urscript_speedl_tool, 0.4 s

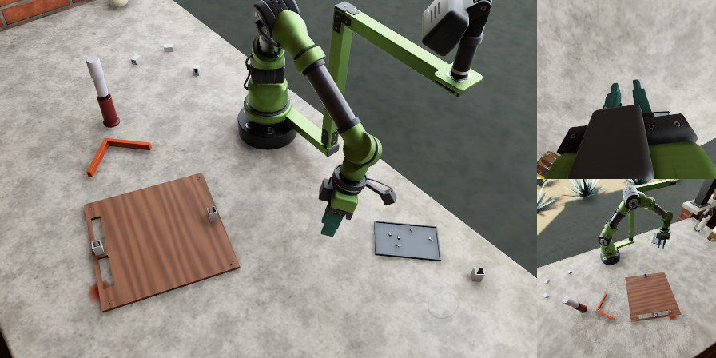R 129 880 669, -22 97 -8, 11 11 99, 24. Camera 970, 0 74 68, 100 0 0

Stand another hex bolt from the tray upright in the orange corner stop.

speedl(in_tool([-0.236, 0.033, -0.008, -0.16, -0.25, 0.24]), a=5)
rq_move(189)
